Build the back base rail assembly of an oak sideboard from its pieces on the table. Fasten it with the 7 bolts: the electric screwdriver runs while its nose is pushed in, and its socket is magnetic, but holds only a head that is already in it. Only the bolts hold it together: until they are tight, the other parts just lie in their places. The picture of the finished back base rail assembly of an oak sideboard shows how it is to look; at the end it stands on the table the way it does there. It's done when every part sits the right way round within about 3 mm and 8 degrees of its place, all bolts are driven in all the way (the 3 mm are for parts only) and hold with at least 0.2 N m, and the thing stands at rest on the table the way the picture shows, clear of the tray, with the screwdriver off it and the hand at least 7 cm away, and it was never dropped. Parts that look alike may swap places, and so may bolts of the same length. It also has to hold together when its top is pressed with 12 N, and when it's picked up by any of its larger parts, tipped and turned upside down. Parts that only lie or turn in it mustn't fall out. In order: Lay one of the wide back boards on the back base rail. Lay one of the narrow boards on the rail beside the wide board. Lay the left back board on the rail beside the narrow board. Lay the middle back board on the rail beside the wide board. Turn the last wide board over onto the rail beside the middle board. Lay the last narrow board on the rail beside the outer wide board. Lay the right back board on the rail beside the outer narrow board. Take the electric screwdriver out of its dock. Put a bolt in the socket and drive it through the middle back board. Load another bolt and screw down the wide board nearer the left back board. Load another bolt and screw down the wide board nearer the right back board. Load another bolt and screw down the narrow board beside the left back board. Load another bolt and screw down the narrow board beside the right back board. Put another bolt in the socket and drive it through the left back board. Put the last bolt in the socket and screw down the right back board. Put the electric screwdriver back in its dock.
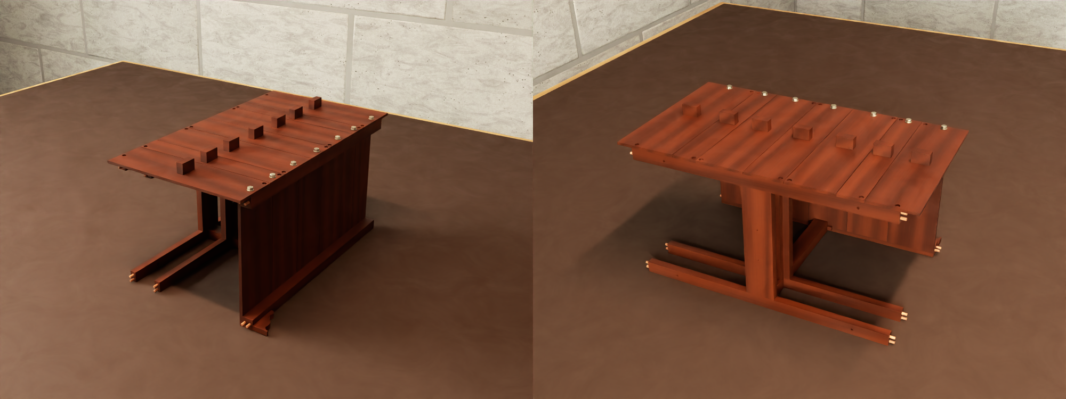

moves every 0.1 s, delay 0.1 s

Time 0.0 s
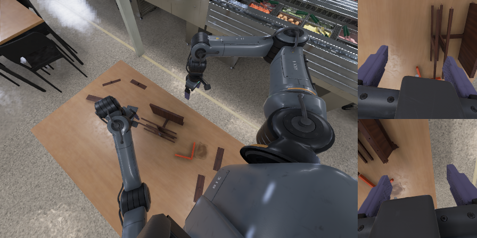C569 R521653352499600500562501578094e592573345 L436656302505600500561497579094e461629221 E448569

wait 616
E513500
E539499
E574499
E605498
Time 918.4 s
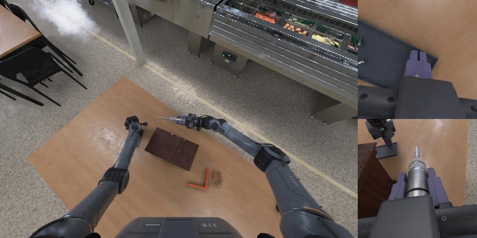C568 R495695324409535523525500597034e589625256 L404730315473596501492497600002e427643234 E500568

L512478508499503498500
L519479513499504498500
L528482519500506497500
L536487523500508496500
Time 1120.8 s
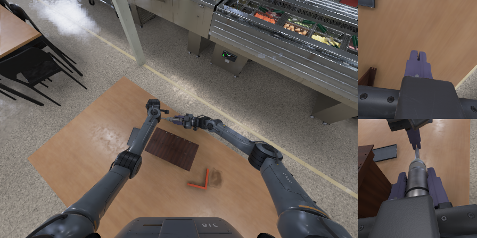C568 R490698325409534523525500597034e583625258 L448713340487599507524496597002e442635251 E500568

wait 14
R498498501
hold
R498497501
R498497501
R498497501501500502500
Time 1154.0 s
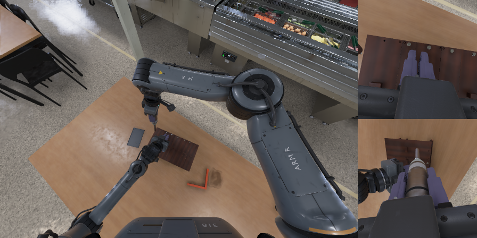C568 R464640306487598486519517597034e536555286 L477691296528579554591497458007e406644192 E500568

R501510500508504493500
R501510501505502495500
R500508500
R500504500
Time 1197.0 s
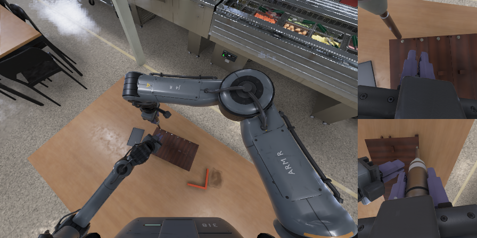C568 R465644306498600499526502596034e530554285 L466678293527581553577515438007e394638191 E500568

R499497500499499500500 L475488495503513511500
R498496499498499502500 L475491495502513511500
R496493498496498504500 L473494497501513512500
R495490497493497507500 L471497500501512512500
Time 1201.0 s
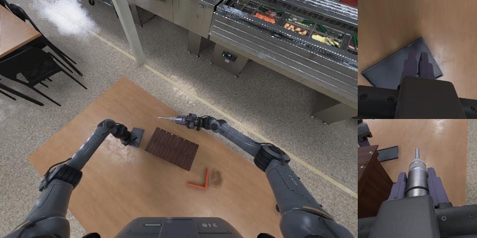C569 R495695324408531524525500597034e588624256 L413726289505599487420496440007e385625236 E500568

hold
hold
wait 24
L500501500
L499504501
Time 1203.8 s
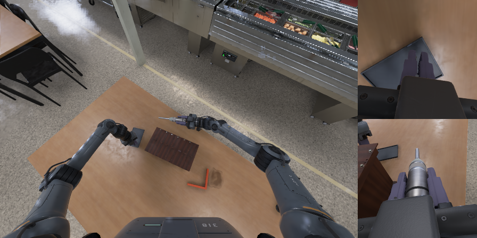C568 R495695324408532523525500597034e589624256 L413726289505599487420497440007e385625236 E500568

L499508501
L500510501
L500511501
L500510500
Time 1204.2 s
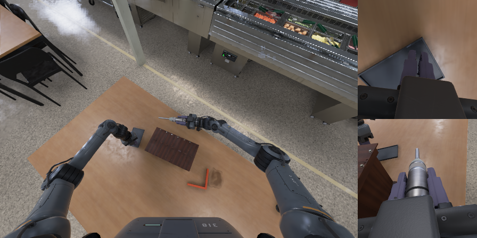C568 R495695324408532523525500597034e589624256 L413729289505599487420496440007e387626237 E500568

L500508500
hold
L499502501
L499501501500500500492
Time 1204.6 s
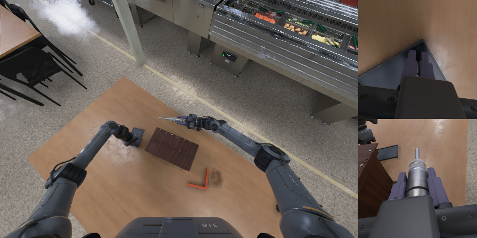C568 R495695324408532523525500597034e589624256 L413732289505599487420497440007e388627238 E500568

hold
L500500500
hold
hold
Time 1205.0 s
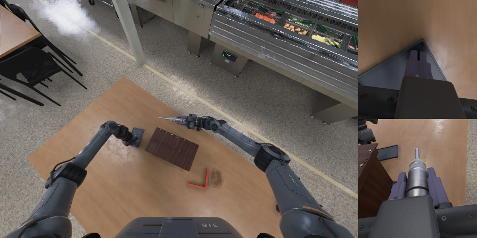C568 R495695324408532523525500597034e589624256 L413732289505599487420496439002e388627238 E500568

hold
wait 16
L500498501
L500494501
L500489501501499501500
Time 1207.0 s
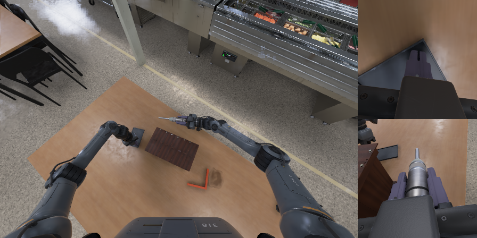C568 R495695324408532523525500597034e589624256 L413731289505599487420497439002e388627238 E500568

L500484502501498501500
L501481505502496500500
L503482509503492500500
L505487512504488500500
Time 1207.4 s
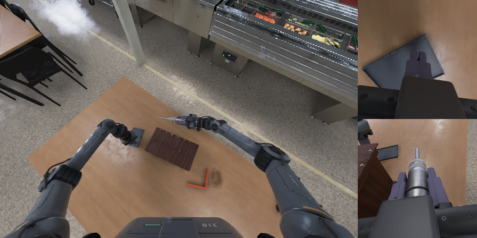C569 R495695324408532523525500597034e589624256 L413723292505599491425498434002e384625235 E500568

L507491514506486501500
L507494516507484501500
L506495517507483500500e502506491
L506496517506483500500
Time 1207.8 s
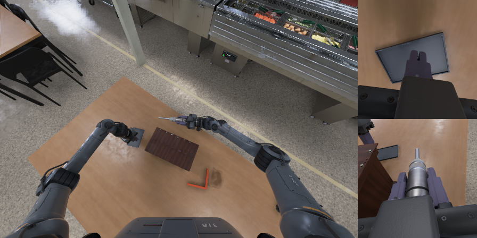C568 R495695324408532523525500597034e589624256 L416720298505600502443504418002e384626232 E500568

L507497516506484500500
L507496515506484500500
L505496514506483500500
L505496515506483500500
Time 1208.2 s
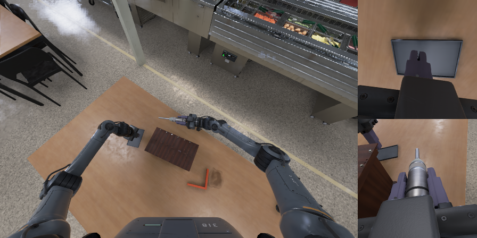C568 R495695324408532523525500597034e589624256 L419719304504599510462511408002e385628230 E500568

L506497514505483499500
L506496513505483498500
L504496512505483498500
L503496512504483499500
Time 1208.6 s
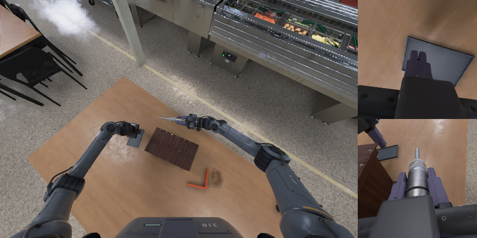C568 R495695324408532523525500597034e589624256 L421717310502598518487519403002e387630228 E500568

L504496513504483498500
L505496514504483498500
L504497513504483498500
L504497512504483497500
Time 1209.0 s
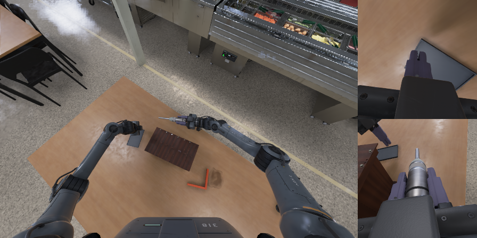C568 R495695324408532523525500597034e589624256 L423716316499597524514524404002e390633227 E500568

L503496511504483497500
L503496511503483497500
L503496512503483497500
L503496511503483497500
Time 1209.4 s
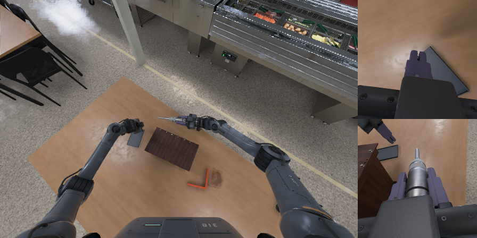C569 R495695324408532523525500597034e589624256 L425714321496596529542528414002e395636226 E500568

L503496509503483497500
L503496509503483497500
L503497509502484497500
L502497509502484496500
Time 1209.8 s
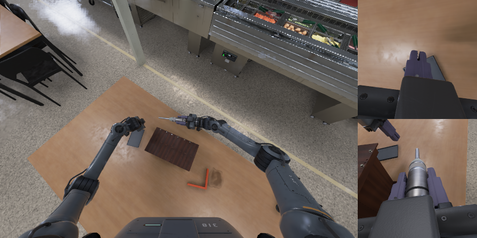C569 R495695324408532523525500597034e589624256 L426713325493595531562529427002e398638226 E500568

L502497508502483496500
L502497507502483496500
L503497507502483496500
L503496507502483496500
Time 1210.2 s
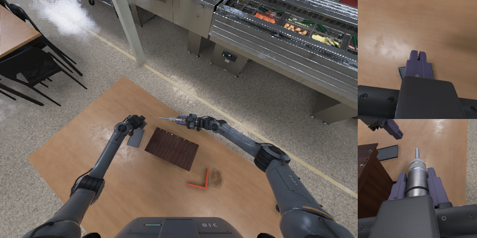C568 R495695324408532523525500597034e589624256 L428711329491594532582525448002e404640227 E500568

L503496507501483496500
L503496507501483496500
L503496507501483496500
L503496506501483496500
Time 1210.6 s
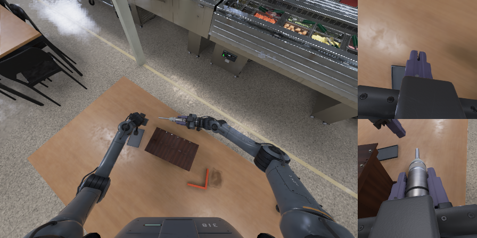C568 R495695324408532523525500597034e589624256 L429709332489595531594520472002e410642228 E500568

L504496506501483495500
L504496505501482495500
L504497505500482495500
L504497505500483495500
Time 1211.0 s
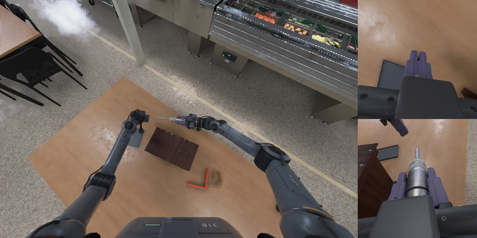C568 R495695324408532523525500597034e589624256 L431708334488595529599514495002e414642230 E500568

L504497504500483496500
L503497504500483496500
L504497504500483495500
L505497504499483495500
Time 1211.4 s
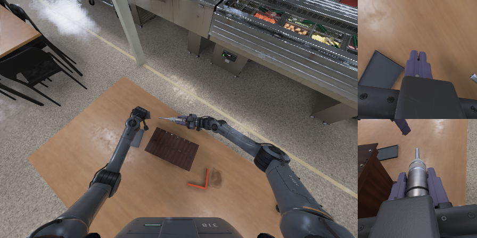C568 R495695324408532523525500597034e589624256 L432707336488596526597507521002e419643232 E500568

L505496504499483495500
L505496504499483495500
L504498503499483496500
L505500503499483496500
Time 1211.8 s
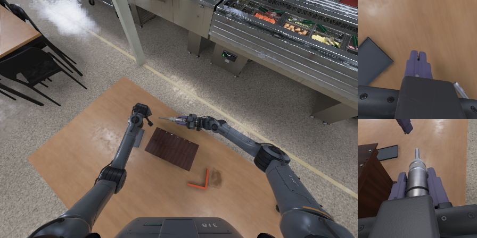C568 R495695324408532523525500597034e589624256 L435705338489597520587499549002e425642237 E500568

L506501504498483495500
L506503504498483495500
L505504503498483496500
L505506502498482496500
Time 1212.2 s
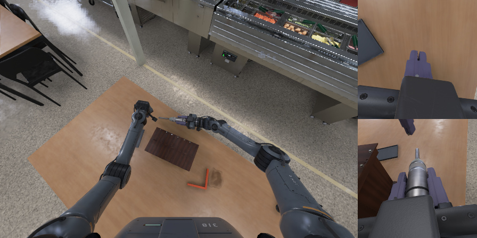C568 R495695324408532523525500597034e589624256 L437706340492598516574495567002e430641240 E500568

L507508502498483495500
L508509502497483495500
L507510502497483496500
L507510502497483496500
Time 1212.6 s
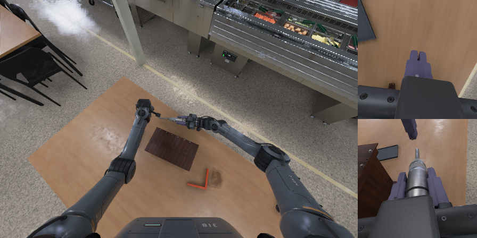C569 R495695324408532523525500597034e589624256 L440710340495599510553494585002e435638245 E500568

L508509501497484496500
L510508500497485496500
L513505499497487497500
L514501498498491498500
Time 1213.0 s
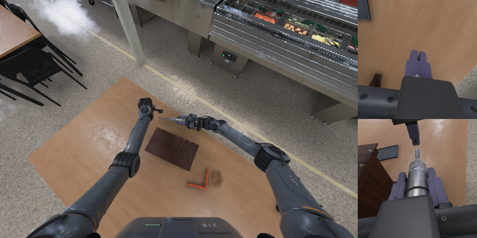C568 R495695324408532523525500597034e589624256 L444714341500600504529496596002e441634252 E500568

L514498497499495498500
L511497496
L506498498
L502499500
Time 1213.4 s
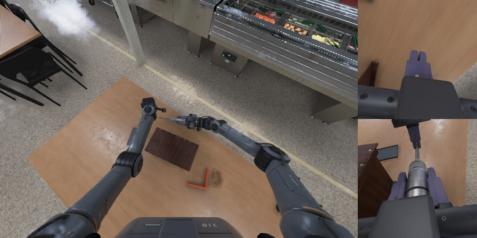C568 R495695324408532523525501597034e589624256 L449713339501600503524497597002e444634252 E500568

hold
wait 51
R499500501
R497501501
R494502501
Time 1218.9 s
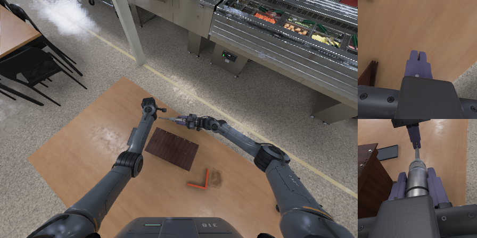C568 R495696324408532523525501597034e588625256 L449713339501600503524497597002e444634252 E500568

R492503502
R492503502
R494501501 L500499500
R496500501
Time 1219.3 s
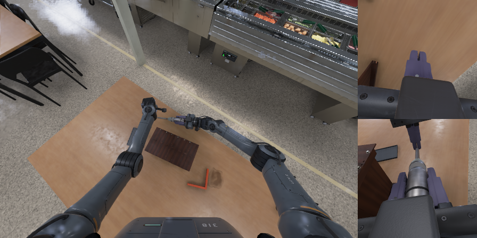C568 R492697325408531523525501597034e585625257 L449713340501600503524497597002e444634252 E500568

hold
R498499501
R498500500
hold
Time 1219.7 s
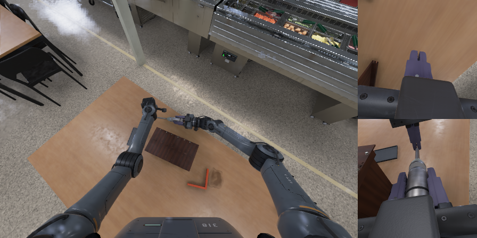C568 R491697325408532523525500597034e584626258 L449713339501600503524497597002e444634251 E500568

R499500500
R499500501 L501499501
hold
R498499501
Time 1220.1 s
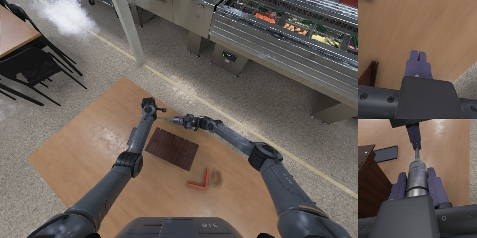C569 R490697325408531523525500597034e583626258 L449713340501600503524497597002e443634252 E500568

hold
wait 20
R499500501
hold
R499500501
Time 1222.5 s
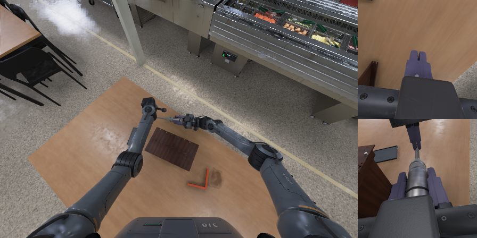C568 R490697325408531523525500597034e583626258 L449713340501600503524497597002e443634252 E500568

hold
R500500501
hold
hold
hold
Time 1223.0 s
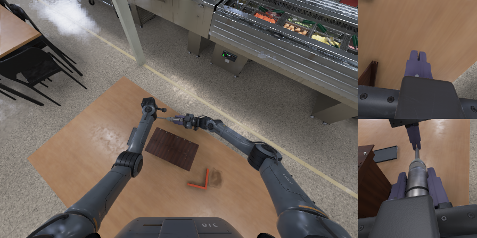C568 R490698325408531523525501597034e583626258 L449713340501600503524496597002e444634252 E500568

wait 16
R498500501
R497501501
R495501501
R494501501
R494501501
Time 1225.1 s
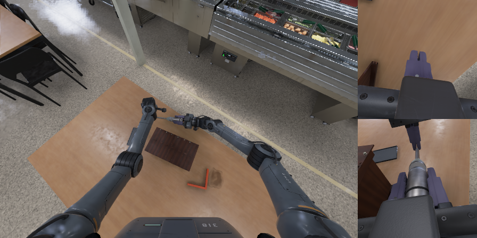C568 R490698325408531523524501597034e582626258 L448713340501600503524497597002e443634252 E500568

hold
R497500500
R500499500 L503500500
R501499499
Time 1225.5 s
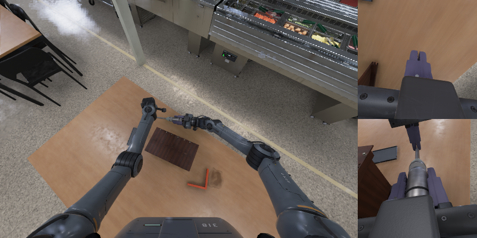C568 R489698326408531523525500597034e582626258 L448713340501600503524497597002e443634252 E500568

R500498499
hold
R499499500
hold
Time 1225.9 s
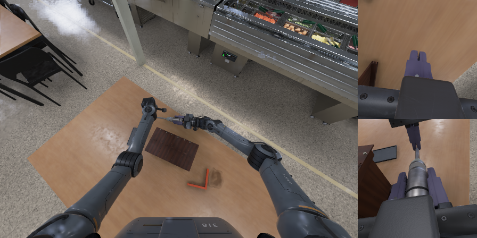C568 R490698325408532524525500597034e583626258 L449713340501600503524497597002e444634252 E500568

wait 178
L501499500500500500514
L501499500500500500507
hold
L501500500
hold
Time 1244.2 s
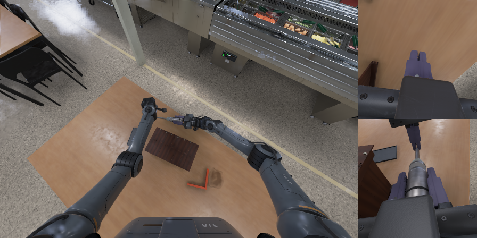C568 R490698325408532524525500597034e582626258 L449713340501600503524497597004e444634252 E500568

hold
R500499500
R503498499 L499496501
R506497498 L498491502
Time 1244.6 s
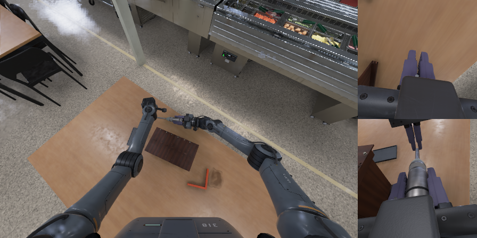C568 R490698325408532523525500597034e582626258 L449713340501600503524497597008e444634252 E500568

R511495498 L497488502
R514493497 L497488501
R512495497 L498493500
R508496498 L499497500
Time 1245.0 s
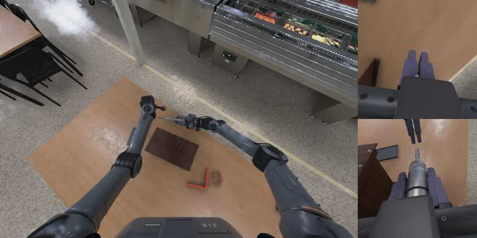C568 R495696324408532523525500597034e587625256 L448708340501600503524496597008e443635251 E500568

R504497500 L500497499500501500500
L502495498501504500500
L506490494502508501500
L508485490503511502500
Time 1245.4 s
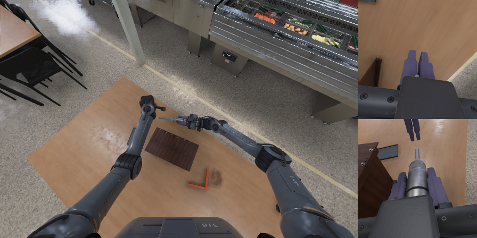C568 R496695324408532523525500597034e589624256 L449705339501600505530495595008e442637248 E500568

L511481487504514502500
L514480485505516502500
L514480486504516502500
L514480487504516502500
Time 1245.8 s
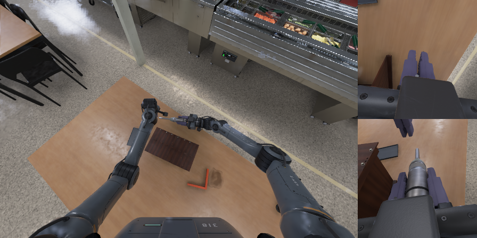C568 R496695323408532523525501597034e589624256 L455697332499599511551491585008e438642238 E500568

L514479487504516502500
L514480485504516501500
R500494500 L513483486504516501500
R500487501501499501500 L514486487504516502500
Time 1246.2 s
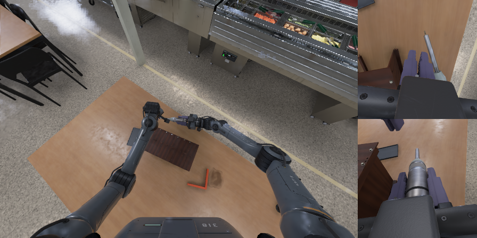C568 R496694323408532523525501597034e590624256 L461688326501598518571487569008e434645231 E500568

R503477502501497501500 L516489487504516502500
R505467502501495501500e517482508 L517492486504516502500
R506459501501493501500 L519494487504516501500
R508454500500492501500 L519495487504516501500
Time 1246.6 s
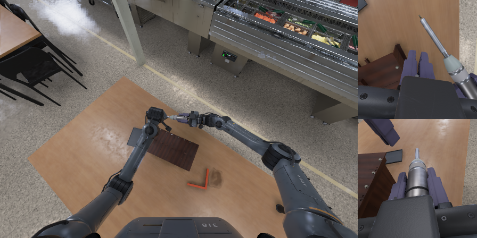C569 R498681324406531517518499598034e597617258 L469684320503597524586485549008e431646225 E500568

R509454497499491500500 L518497485505517502500
R511458495499490498500 L517498484505517502500
R513465491498489496500 L518499483505516501500
R515472487497489493500 L519499484505516501500
